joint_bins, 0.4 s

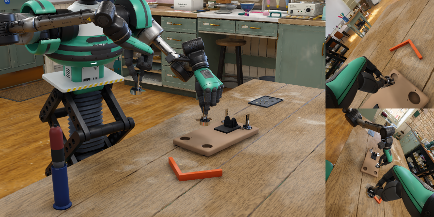R joints 107 47 -88 89 120 -70 -42, 526 -110 277, 0 0 -100, 14 99 0, 0, tips 15 38 124, 17 51 125, 7 45 65, -10 42 58, -21 41 53. L joints 48 25 -34 101 28 -86 26, 582 118 138, 1 1 -100, -98 19 0, 0, tips 15 -38 124, 17 -51 125, 7 -44 66, -10 -42 58, -22 -41 53. Torso joints 231. Base. Camera 1575 -857 594, -74 59 -31, 63 78 -1

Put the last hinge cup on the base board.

128 128 128 128 128 128 128 0 128 128 128 128 128 128 128 128 128 128 128 128 128 128 128 136 108 120 112 89 109 176 1 128 128 128 128 128 128 128 128 128 128 128 128 128 128 128 128 128 128 128
